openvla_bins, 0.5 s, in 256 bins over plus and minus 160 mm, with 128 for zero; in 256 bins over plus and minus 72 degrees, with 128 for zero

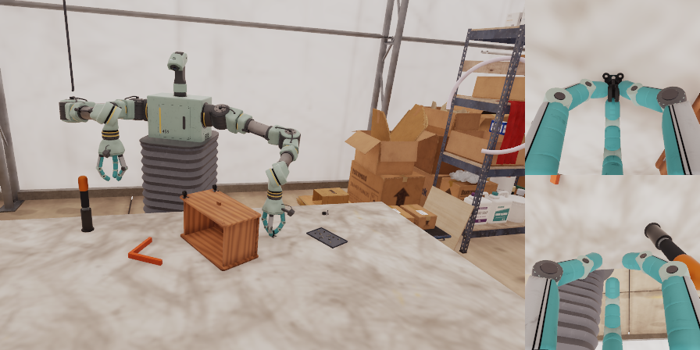R -571 5 1364, -6 94 32, -94 -16 29, 27, tips 0 -22 146, 18 11 146, -19 11 146. L 38 230 1451, -7 95 31, -23 29 -93, 12, tips 0 15 145, 11 -6 144, -11 -7 144. Base. Camera 705, 6 -95 -31

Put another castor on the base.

128 128 128 128 128 128 49 128 128 128 128 128 128 128 128 128 132 55 104 128 128 128 0 128 128 128 128 128 128 128 128 128 128 128 128
